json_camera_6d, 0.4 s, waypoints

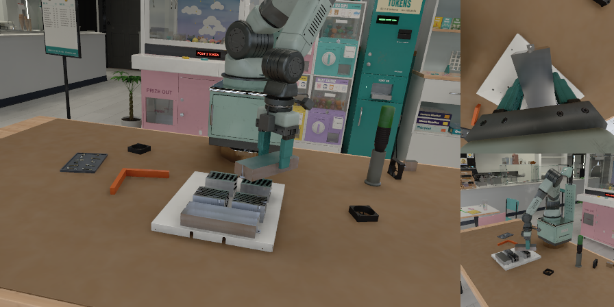R 106 13 911, -6 94 33, 65 29 -71, 59. Camera 428, 7 -94 -33
{"arm": {"position": [0.106, 0.013, 0.911], "rotation": [0.761, -0.174, 0.625, 0.646, 0.286, -0.707], "gripper": 0.059}}

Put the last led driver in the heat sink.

{"arm": {"position": [0.062, -0.007, 0.972], "rotation": [0.996, 0.035, 0.076, 0.060, 0.329, -0.943], "gripper": 0.049}}
